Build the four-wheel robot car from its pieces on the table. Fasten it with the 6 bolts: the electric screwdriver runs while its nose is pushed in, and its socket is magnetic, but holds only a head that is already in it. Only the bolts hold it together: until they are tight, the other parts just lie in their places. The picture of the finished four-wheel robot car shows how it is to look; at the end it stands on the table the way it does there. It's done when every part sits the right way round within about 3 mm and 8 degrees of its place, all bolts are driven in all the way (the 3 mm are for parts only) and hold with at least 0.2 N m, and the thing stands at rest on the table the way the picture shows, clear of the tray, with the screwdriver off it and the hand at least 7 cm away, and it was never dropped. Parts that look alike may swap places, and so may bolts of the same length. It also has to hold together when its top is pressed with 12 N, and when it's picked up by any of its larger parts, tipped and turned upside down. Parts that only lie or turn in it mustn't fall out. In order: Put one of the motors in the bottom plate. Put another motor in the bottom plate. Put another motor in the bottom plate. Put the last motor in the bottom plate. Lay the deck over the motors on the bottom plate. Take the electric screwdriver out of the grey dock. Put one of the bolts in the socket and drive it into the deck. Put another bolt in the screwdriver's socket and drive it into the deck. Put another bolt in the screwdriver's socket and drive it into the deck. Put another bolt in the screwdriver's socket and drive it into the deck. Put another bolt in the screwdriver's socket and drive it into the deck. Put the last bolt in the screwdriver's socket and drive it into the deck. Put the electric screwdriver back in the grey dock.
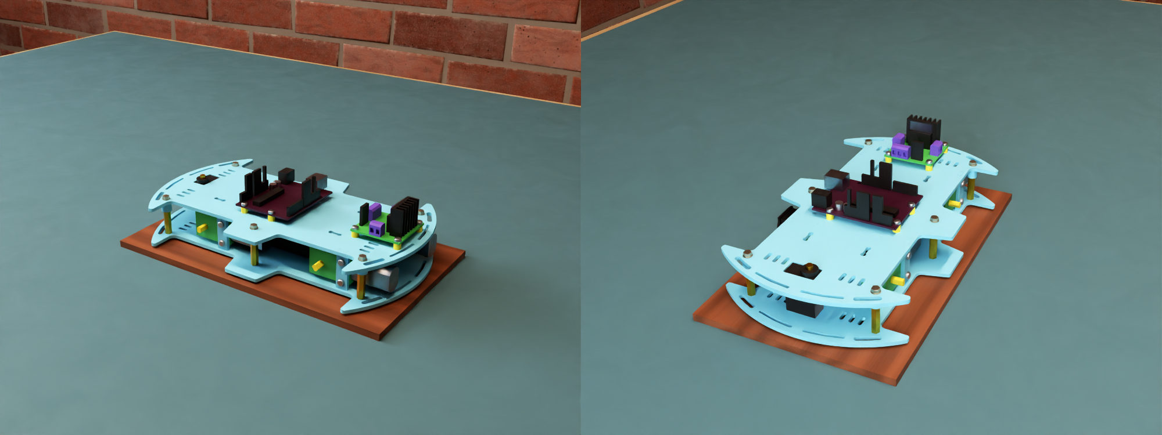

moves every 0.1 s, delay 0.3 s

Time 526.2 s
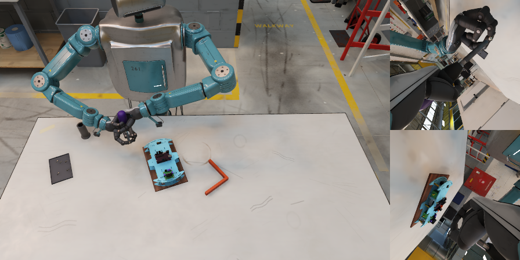C550 R424749440552526419583506555000t518541605i519553607m507545562e321713501 L416714429451512414586487450000t536436602i520465572m505465571e526681473

hold
hold
hold
hold
Li502489483
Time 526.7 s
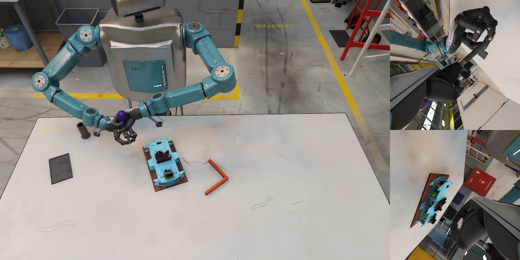C550 R424749440552526419583506555000t519541606i519553607m507545562e321713501 L416714429451512414586487450000t536436602i519465572m505465571e526681473

hold
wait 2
R500498500499500501500
R499495501499500502500
R499494501
R499495500
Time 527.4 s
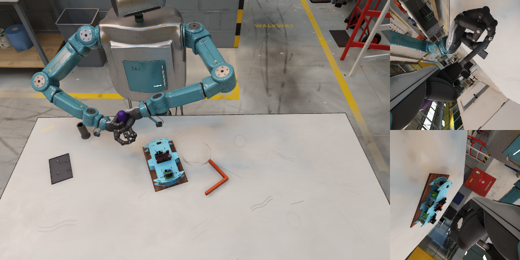C550 R424749440552526419583506555000t519541606i519553607m507545562e321713501 L416714429451512414586487450000t536436603i519465572m505465571e526681473

Lm501493481
R500498500
R500499500500498500500 Li503489483
R499499500500496500500e502509507
R499500500500495500500 L500500500501500499500
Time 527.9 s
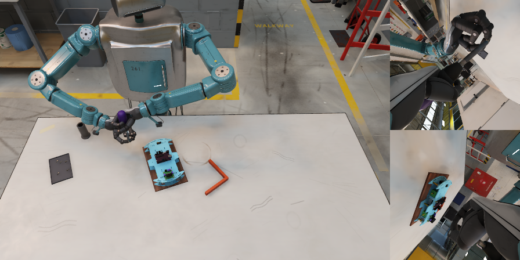C550 R424747440552526418583508555000t519541606i519553607m507545562e320709499 L416714429451512414586487450000t536436603i519465572m505465571e526681473

R500499499500496500500
R502500500500501500500
R502500501500506500500 Li502489483
R501499502500508500500
R499499501500509500500
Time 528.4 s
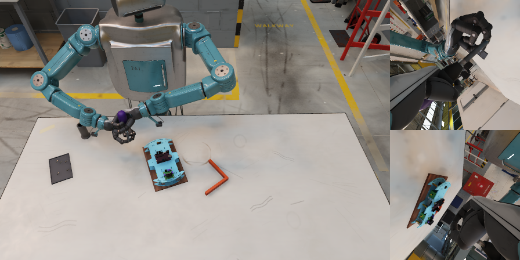C550 R424747440556526422580508560000t519541606i519553607m507545562e320712501 L416714428451513414586487450000t536436602i520465572m506465571e526680473

R498499500500506500500
R498499499 Lm500493481
R501499499500496500500
R501500500500491500500
R499501500t500505497
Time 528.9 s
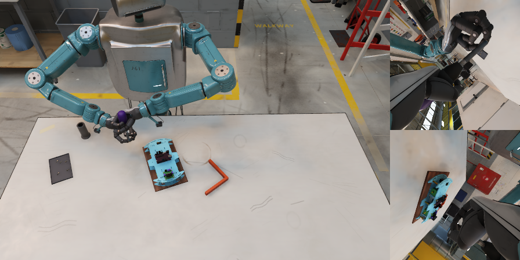C550 R423746440546526415586508550000t519541606i519553607m507545562e320704496 L416714428451513414586487450000t536436602i520465572m506465571e526680473

R498500500500500500500
R499499500
hold
R500501501
hold
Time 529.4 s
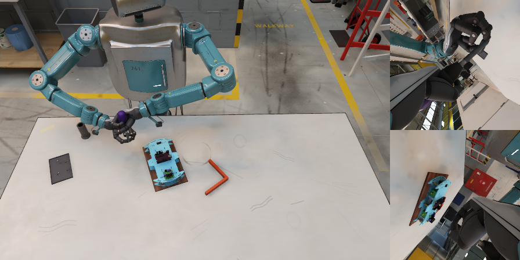C550 R424746440552526419583508556000t519541606i519554607m507545562e320710500 L415714429451513414586487450000t536436602i520465572m505465571e526680473

R501502500
Li501489483
R500502500
hold
hold
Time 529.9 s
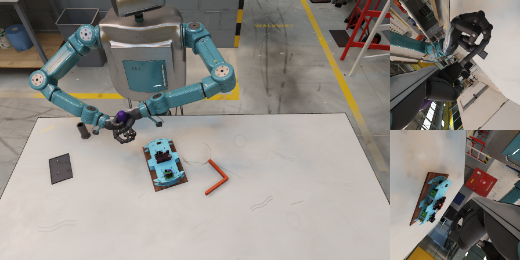C550 R424747440552526418583508555000t518541606i519554607m507545562e320710500 L416714428451513414586487450000t536436602i520465572m505465571e526681473

hold
Li502489483
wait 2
Lm501493481
R500501501
R500502501
R500503500
R500504500
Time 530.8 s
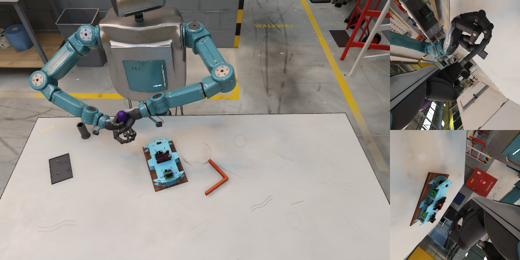C550 R424747440552526418583508555000t518541606i519554607m507545562e320711500 L416714428451513414586487450000t536436602i519465572m505465571e526681473

R500505500t500502499m500500501
R500506500
Rt500503499
R500498500t500504498i501496498
hold
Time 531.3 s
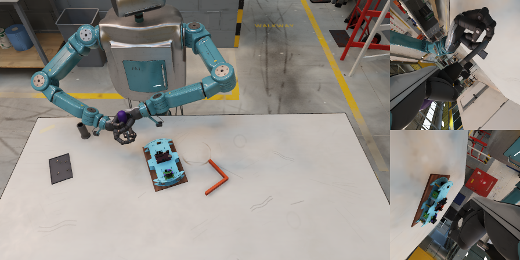C550 R424749440552526418583508555000t518542605i519553607m507545563e321713502 L416714428451513414586487450000t536436602i519465572m506465571e526680473

hold
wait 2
Li503489483
Rm500500499
hold
Lm500493481
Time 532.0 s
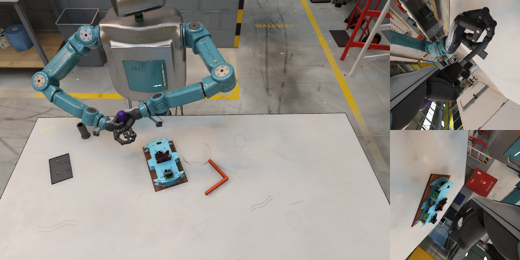C550 R424749440552526418583508555000t518542605i519553607m507545563e321713502 L416714428451513414586487450000t536436602i519465572m506465571e526680473

Li502489483
hold
hold
hold
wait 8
L500499500
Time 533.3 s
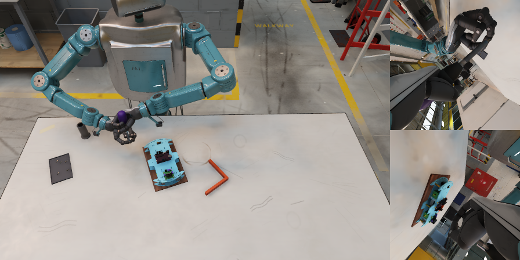C550 R424749440552526418583508555000t518542605i519553607m507545562e321713502 L416714428451513414586487450000t536436602i520465572m505465571e526680473

hold
hold
hold
Li501489483
hold
hold
Li502489483
Lm501493481
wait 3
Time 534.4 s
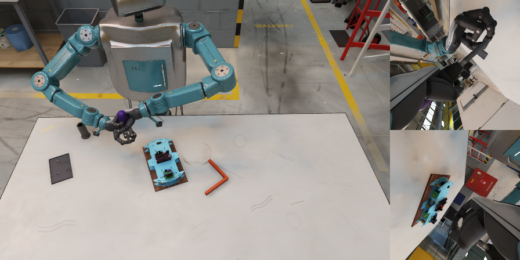C550 R424749440552526418583508555000t518542605i519553607m507545562e321713502 L416714428451513414586487450000t536436602i519465572m505465571e526680473

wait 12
Li503489483
hold
hold
hold
Li502489483
